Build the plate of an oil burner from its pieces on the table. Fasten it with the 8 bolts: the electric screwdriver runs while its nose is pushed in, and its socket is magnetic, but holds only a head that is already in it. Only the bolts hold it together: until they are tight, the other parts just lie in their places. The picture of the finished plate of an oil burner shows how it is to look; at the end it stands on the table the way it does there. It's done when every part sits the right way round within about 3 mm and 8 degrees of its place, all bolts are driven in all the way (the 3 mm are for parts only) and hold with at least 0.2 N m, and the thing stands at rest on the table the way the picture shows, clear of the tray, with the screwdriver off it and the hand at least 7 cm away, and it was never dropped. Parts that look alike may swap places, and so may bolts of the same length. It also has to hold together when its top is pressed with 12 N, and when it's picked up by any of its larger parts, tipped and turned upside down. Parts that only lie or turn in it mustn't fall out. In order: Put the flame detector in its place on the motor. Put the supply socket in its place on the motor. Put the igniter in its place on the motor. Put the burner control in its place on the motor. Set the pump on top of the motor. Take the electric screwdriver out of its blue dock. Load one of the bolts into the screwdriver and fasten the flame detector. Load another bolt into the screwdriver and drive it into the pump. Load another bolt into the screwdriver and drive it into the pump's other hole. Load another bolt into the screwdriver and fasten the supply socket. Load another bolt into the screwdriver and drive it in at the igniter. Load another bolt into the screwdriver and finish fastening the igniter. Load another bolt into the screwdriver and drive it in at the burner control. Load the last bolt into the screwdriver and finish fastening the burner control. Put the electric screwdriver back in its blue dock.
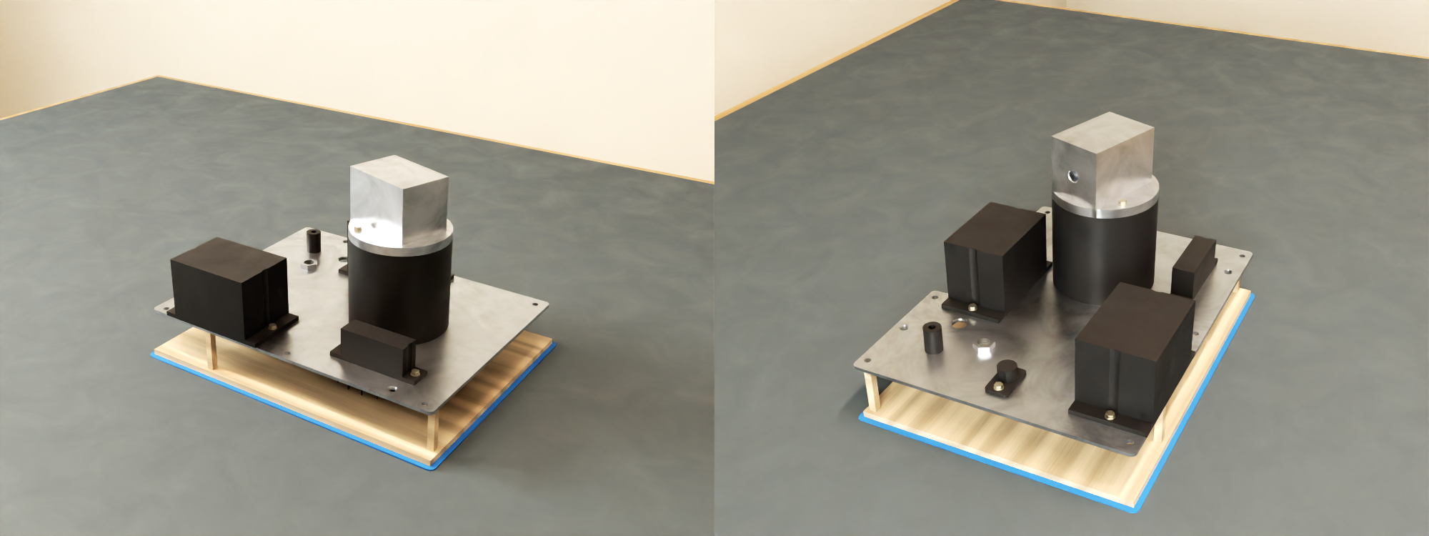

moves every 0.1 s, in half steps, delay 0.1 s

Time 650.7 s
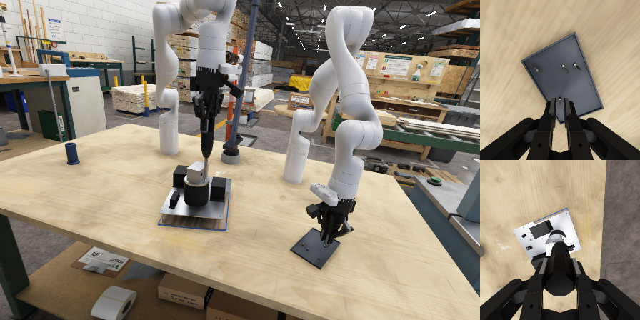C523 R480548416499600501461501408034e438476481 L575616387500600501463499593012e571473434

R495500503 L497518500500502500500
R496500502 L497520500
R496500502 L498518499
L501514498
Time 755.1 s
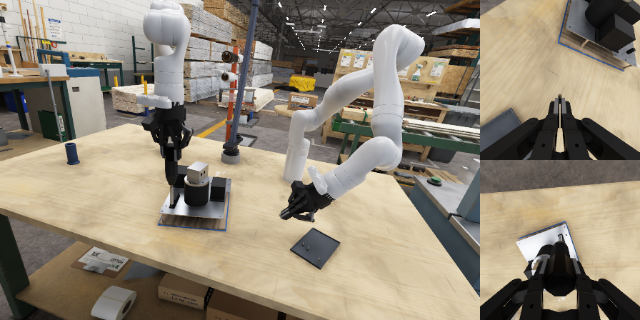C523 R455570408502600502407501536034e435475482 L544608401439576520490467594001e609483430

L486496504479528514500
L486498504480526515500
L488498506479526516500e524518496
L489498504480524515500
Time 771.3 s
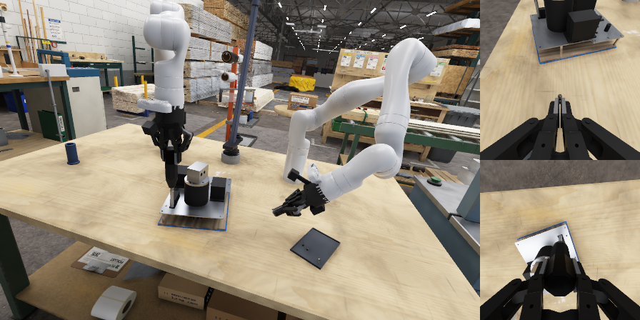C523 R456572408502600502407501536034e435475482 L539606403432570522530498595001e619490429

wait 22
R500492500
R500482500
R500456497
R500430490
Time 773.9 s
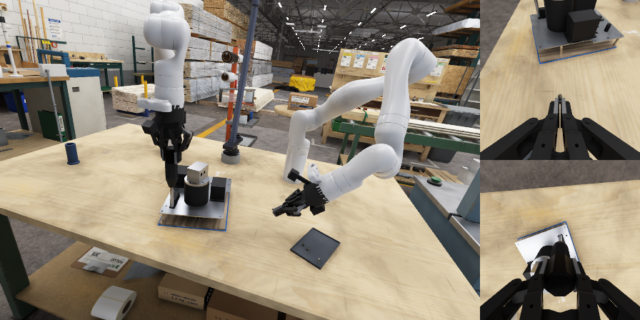C523 R455569408502600502407501536034e435474482 L539606403432570522530498595001e619490429

R500428484498500496500
R500438487498500490500 L500500500499500502500
R510448490496500486500
R528464497495500483500
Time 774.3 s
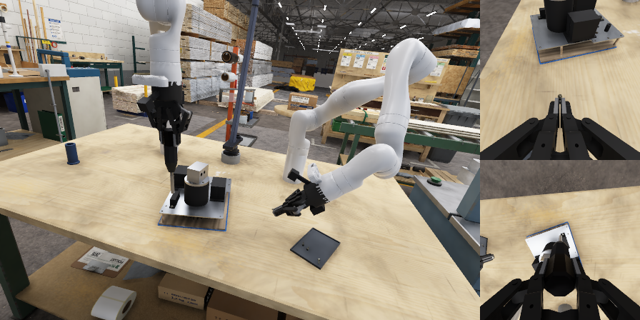C523 R456555405508600500407507536034e432474483 L539606403432570522530499595001e620490429

R553488507494500479500
R572500512492500475500
R588508515490500474500
R597516517490500474500
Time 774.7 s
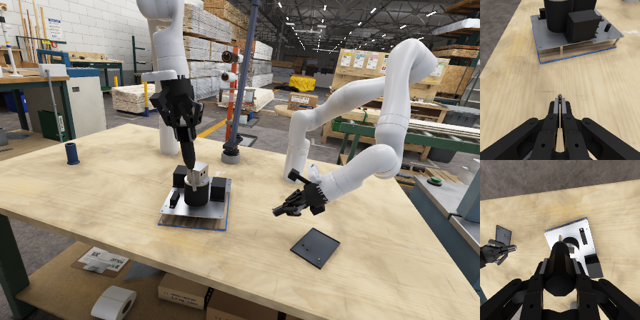C523 R471555408525597495410525535034e430469488 L539606403432570522530499595001e620490429

R600520519490500471500
R599518521490500471500
R592520520491502472500
R587520519492500475500
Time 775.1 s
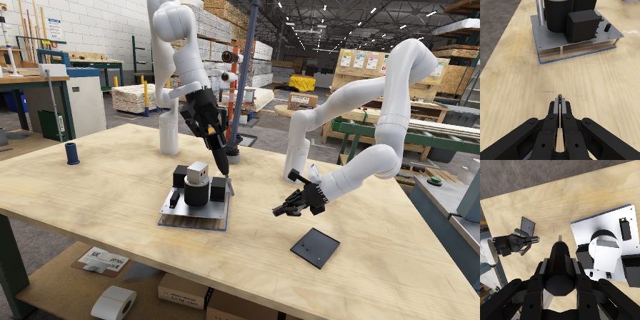C523 R492560412543589488417545533034e429466492 L539606403432570522530499595001e620490429

R577522516494500479500
R568522511494500482500
R553524504496500486500
R541526500
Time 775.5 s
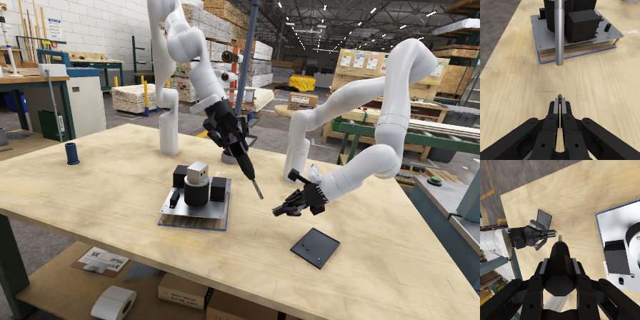C523 R507566414554582485423556531034e430467491 L539606403432570522530499595001e619490429

R527522496498500496500
R517516498
R506508499
hold
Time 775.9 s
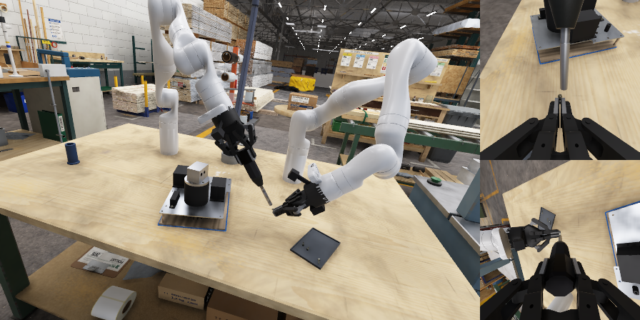C523 R511570414556582484424558530034e431469489 L539606403432570522530499595001e620490429

R500498500
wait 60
R501498498
R501500496
R502504494
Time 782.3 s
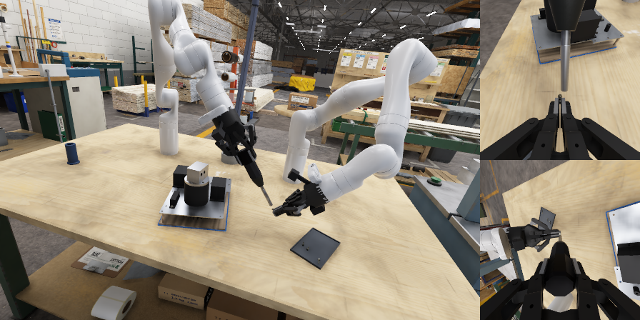C523 R511570413556582484424558530034e432469488 L539606403432570522530499595001e619490429

R503506493
R503504493
L500498500
R500500497
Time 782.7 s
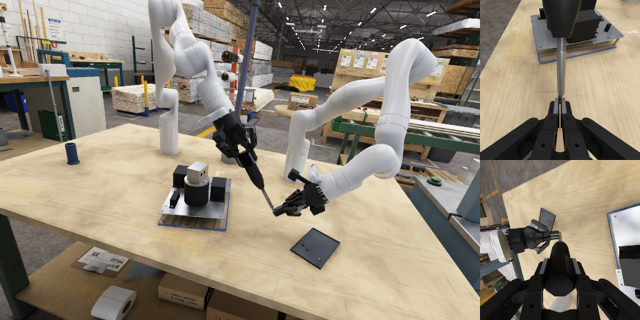C523 R512571412556582484424558530034e432471487 L539606403432570522530499595001e619490429

hold
R501500498
hold
R503500503
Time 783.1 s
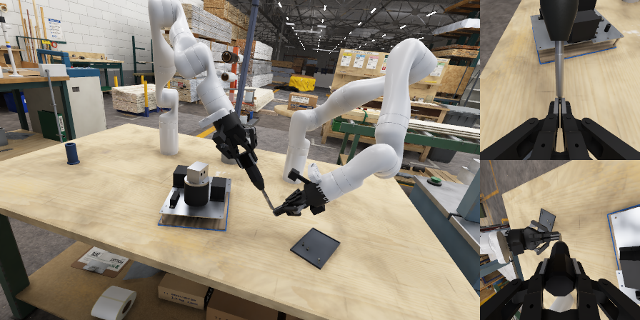C523 R512571411556582484424558530034e432471486 L539606403432570522530499596001e619490430

hold
hold
R500500503
R499500502
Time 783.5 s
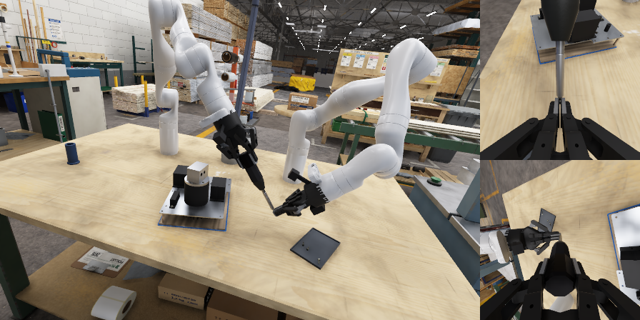C523 R512572412556581483424558530034e432471487 L539606403432570522530499595001e619490429

R498502499
R498500496
R501500496
R503498497
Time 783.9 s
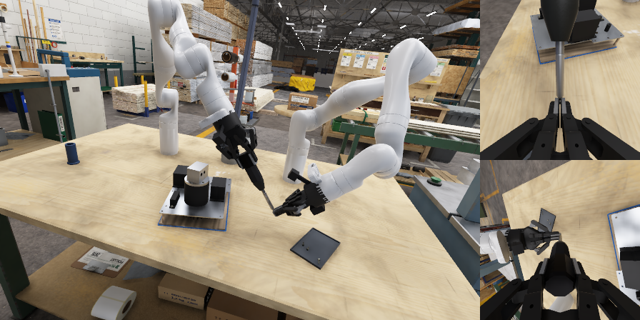C523 R512572411556581484424558530034e432471486 L539606403432570522530499596001e619490429

R504496501
hold
R503498503
R500500503
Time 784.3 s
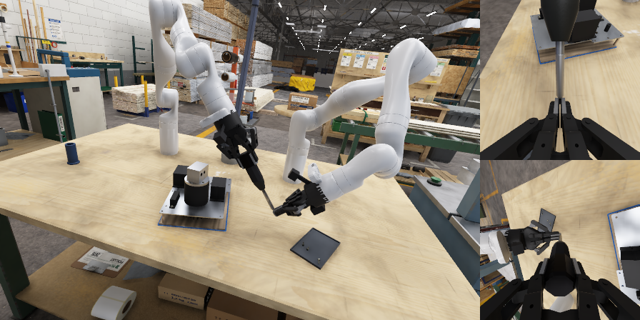C523 R513571412555582484424557530034e433471487 L539606403432570522530499595001e619490429

R499502504500500497500
R499502502
R501500498
R501498498493488502500
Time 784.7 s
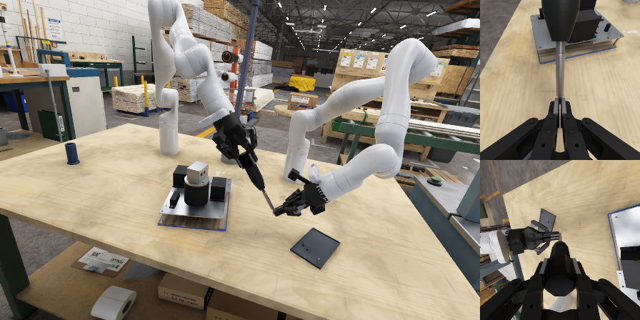C523 R512572412556581484424558531034e432471487 L539606403432570522530499595001e619490429

R501500498481470505500
R501500498472456509500
R501500498470452509500
R500500500468454508500
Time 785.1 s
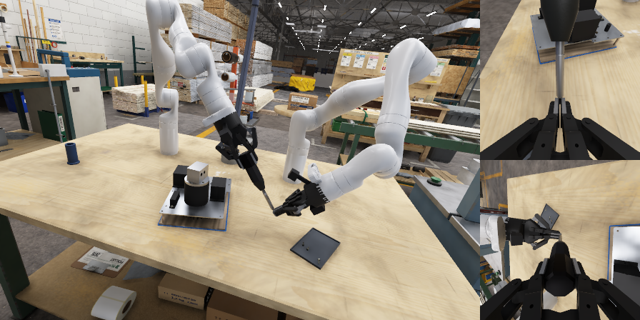C523 R512571411555582484417555497034e430472485 L539606403432570522530499595002e619490429

R500500500468454508500
R500500500470452509500
R500500500470452509500
R500498500468454508500
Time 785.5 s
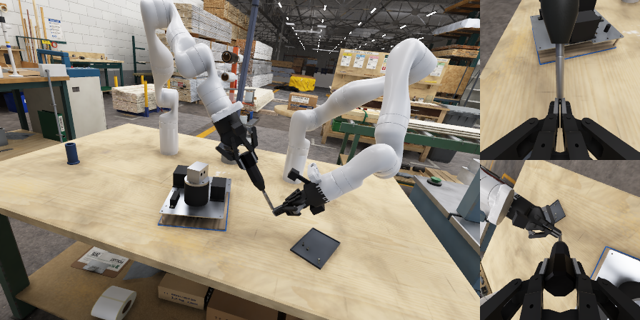C523 R513572411555582484422544455034e426473483 L539606403432570522530499595002e619490429

R500498500470454509500
R500498500470452509500
R500498500468452508500
R500498500468452508500
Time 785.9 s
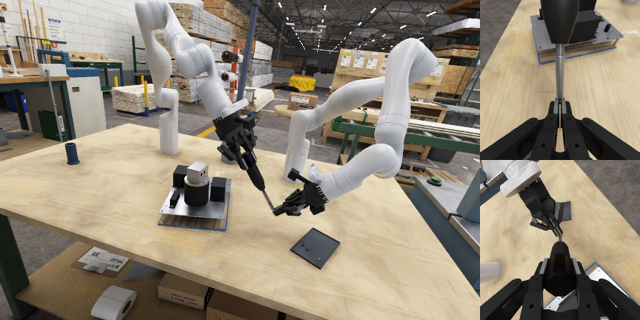C523 R513572411554582484442523422034e423474481 L539606403432570522530499595002e619490429

R500498500470452509500
R501498498478464505500
R501500498490484502500
R503500500
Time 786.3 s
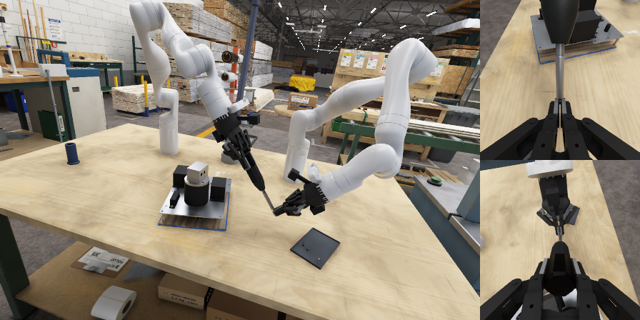C523 R513572411554583484463507407034e420476479 L539606403432570522530499596002e619490430

hold
hold
R499498502
hold
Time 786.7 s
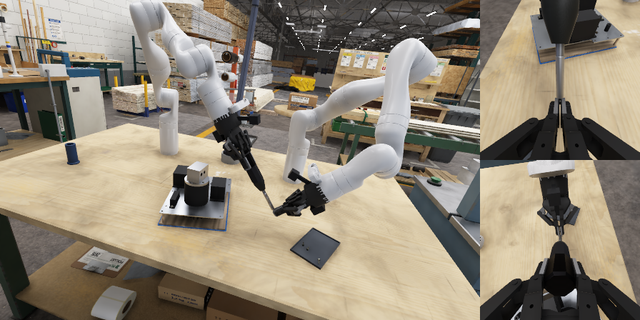C523 R513572411554583484463507408034e421476479 L539606403432570522530499595002e619490429

R500498500
R500498500501498498500
hold
hold
hold
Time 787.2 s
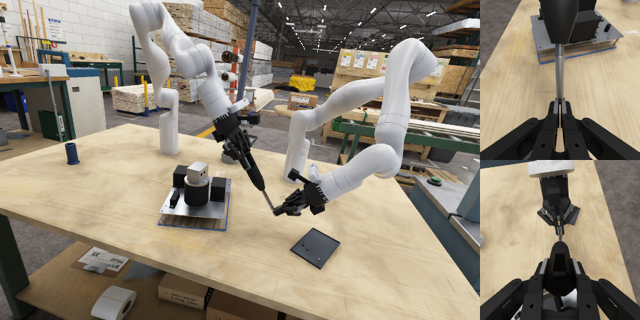C523 R513572411554583485463507407034e420476479 L539606403432570522530499595002e619490429

hold
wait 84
L500502500500500500514
L500502500500500500503
R499496502 L503498500
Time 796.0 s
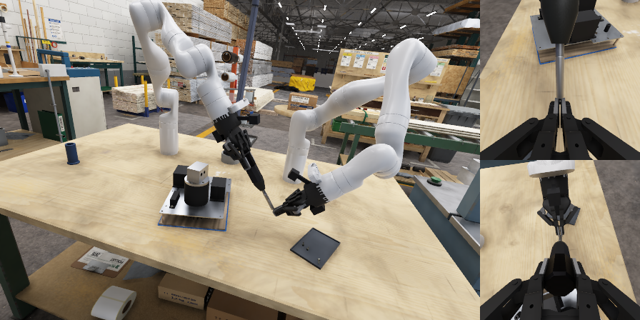C523 R513572411554583484463507407034e420476479 L539606403432570522530499595002e619490429

R493486502 L511488496
R482476501500502500500 L521482494501498498500
R477470507505504504500 L527480489505494494500
R472470509508508509500 L526484487507490488500
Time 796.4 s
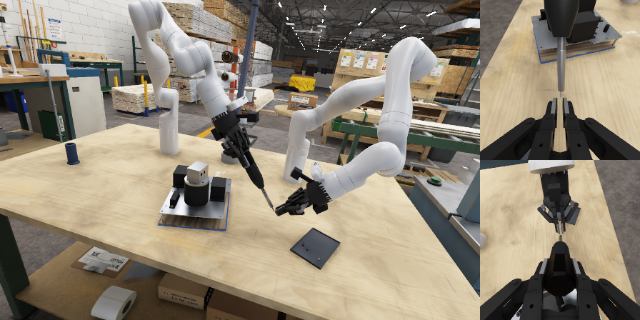C523 R511569412554583485463508408034e419474481 L542604402432570522529498596008e619487432

R470472509513514516500 L522490482509484482500
R468476510516518521500 L519498482513480477500
R472480513518520522500 L519504482513476474500
R473484511517522524500 L514506483513476474504
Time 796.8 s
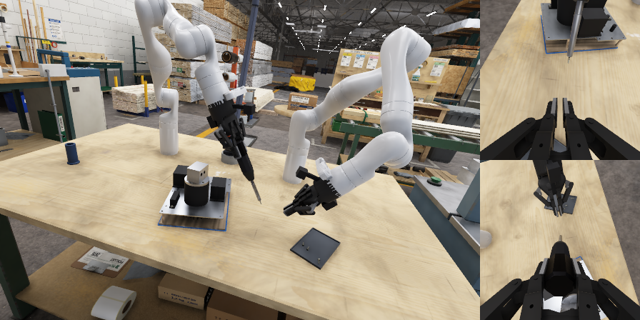C523 R504563414541591490452512413034e426471485 L547602398440577520515487598008e611481434

R473484511515522523500 L512508482512474476500
R473484511514522524500 L512508482510474475500
R471486510514522524500 L514510483510474475500
R474488510514522524500 L511508483507474475500
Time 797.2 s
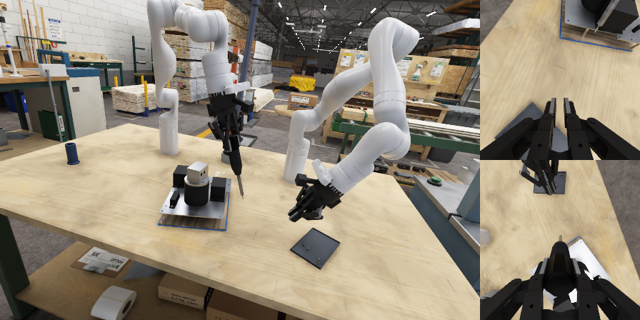C523 R498560417523597495436512424034e435472485 L550604395451586516492477597012e599476434

R474492510511522524500 L513510484507472475500
R476500511510520523500 L513508484506472477500
R478510511506516521500 L515508484506470477500
R482524509506512515500 L513508484504470475500
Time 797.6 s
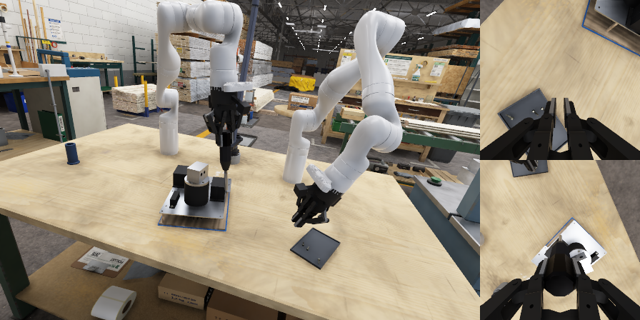C523 R492559419506600501423505436034e443476484 L553607391464592512467475591012e589473434

R494534508504508508500 L513508484502472476500
R496536505 L513508484500470477500
R501528506 L514508483500470477500
R499512502 L511508483500470477500
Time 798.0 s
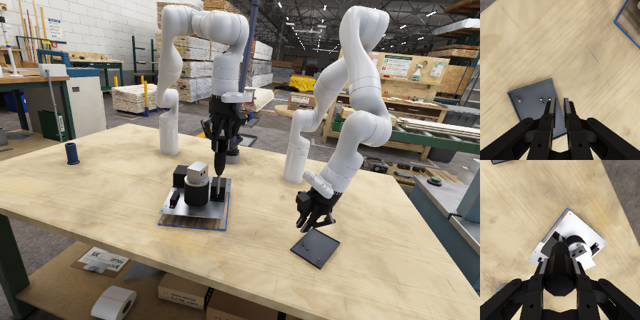C523 R491567421500600504420502440034e445477483 L556609387478597508444481580012e577472435

R500502500 L513510484499470479500
L513510484498470480500
L511512486497472482500
L510514488495476483500
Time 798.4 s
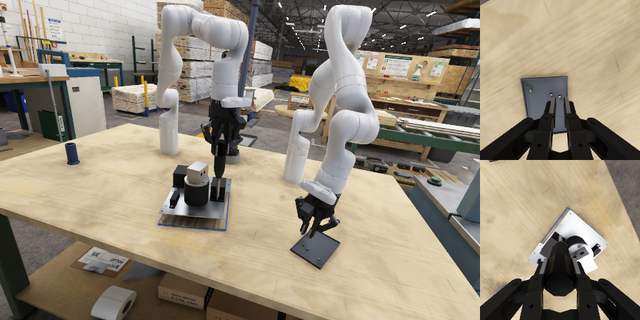C523 R491568421500600503420502440034e444477483 L559611384491600504425491565012e566472435

R500498500499500502500 L509520492496482486500
L505522494498488490500
L503520497499494494500
L501516498
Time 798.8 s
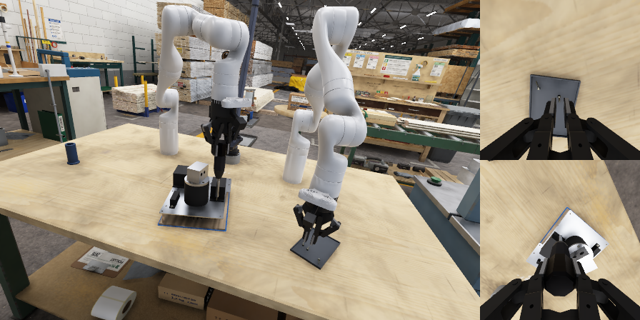C523 R491568421500600503420501440034e445477483 L561615382499600501417499555012e560474433

hold
hold
hold
L500500500
hold
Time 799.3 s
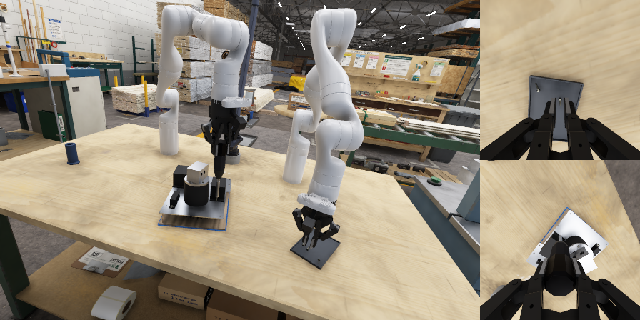C523 R491568421500600503420501440034e445477483 L561616382500600501417499555012e560475432

hold
hold
hold
hold
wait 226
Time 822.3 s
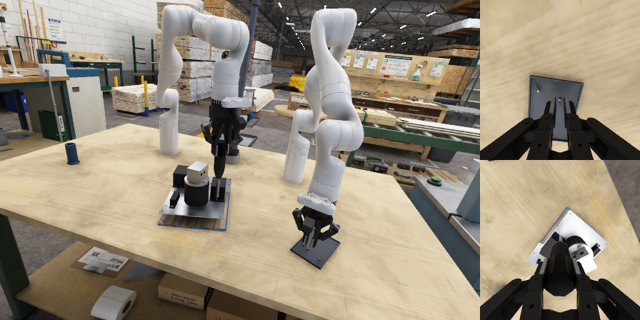C523 R491568421500600503420501440034e445477483 L561616382500600501417499555012e560475432

hold
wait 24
L500502500
R500498503 L500506500500498500500
R501498506 L500512500500496500500
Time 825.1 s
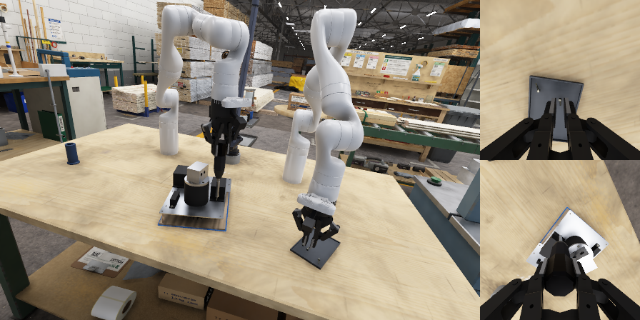C523 R491568421500600503420501440034e445477483 L561617382500600501416499555012e560475432

R501500508 L500518500500496500500
L500520500
R501500506 L500518500
L500514500
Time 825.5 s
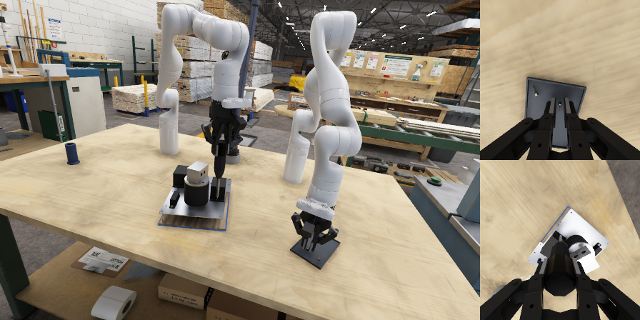C523 R491568423500600503420501440034e445476484 L561621382500600501415499553012e559478430

L500510500
R500498500 L500506500
R500500500
R500502500
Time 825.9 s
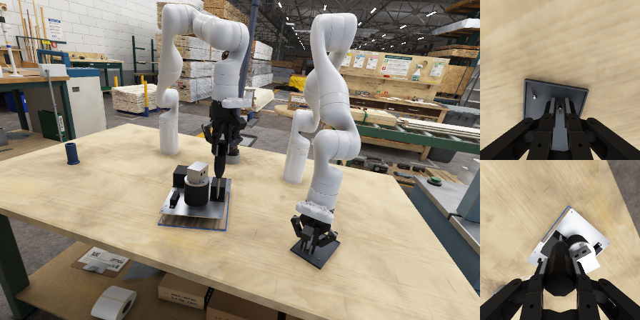C523 R491569423500600503420501440034e444476484 L561622382500600501415499553012e559478429

hold
L500500500500498500495
R500498500
hold
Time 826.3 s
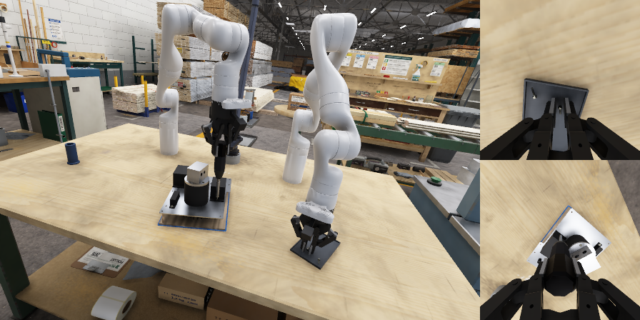C523 R491569423500600503420501440034e445476484 L561622382500600501415499553011e559478429

hold
hold
R497498500
L500500500500500500497
R498496499
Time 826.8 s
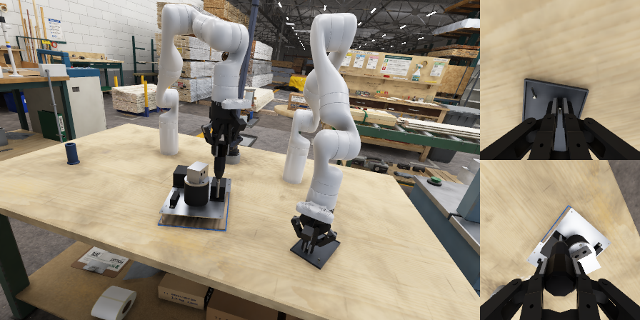C523 R490569423500600503420502440034e444475484 L561622382500600501415499553006e559478429

R501496496
R504498498
R504500501
R503500505
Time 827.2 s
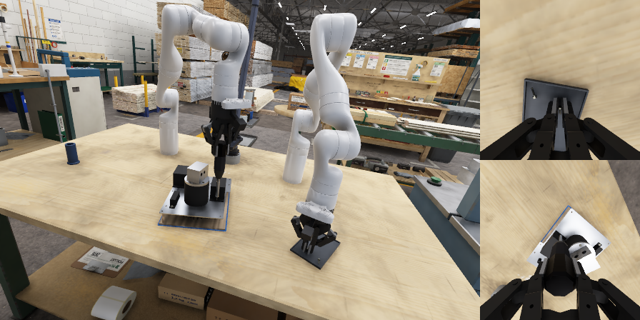C523 R491569423500600503420501440034e445476484 L561622382500600501415499553006e559478429

R499498504
R499496502
R497498497
R498500499
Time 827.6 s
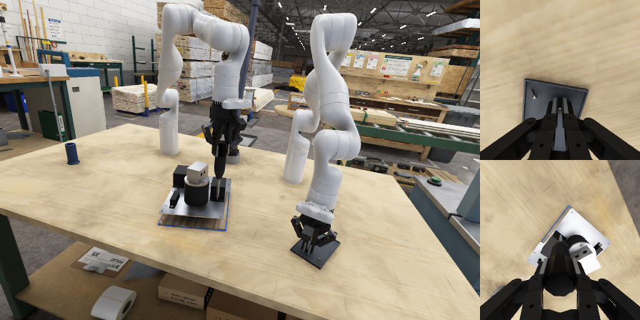C523 R491569423500600503420501440034e445476484 L561622382500600501415499553006e559478429

R500502500
hold
hold
hold
hold
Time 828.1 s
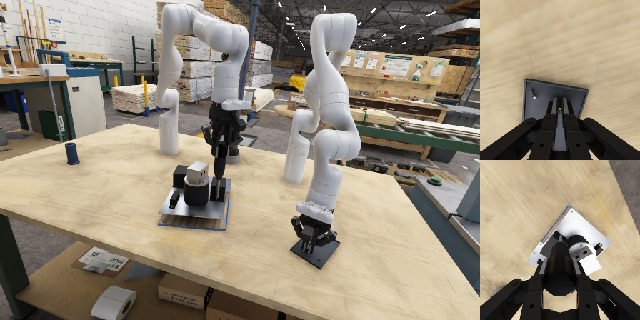C523 R491570423500600503420501440034e445476484 L561622382500600501415499553006e559478429

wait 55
R500500500 L500498500
R500506500 L500494500
R500510500 L501488498
R499512502 L504486498
R499512502 L507490498
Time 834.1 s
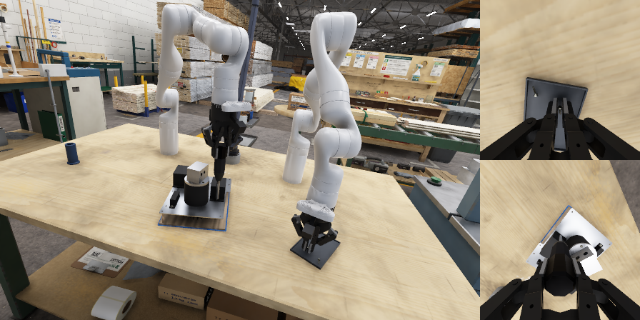C523 R491571423500600503420501440034e445476484 L561620381500600501415499553006e559477430

R499516502 L510498498
R499514502 L510506498
L506512499
L502512501
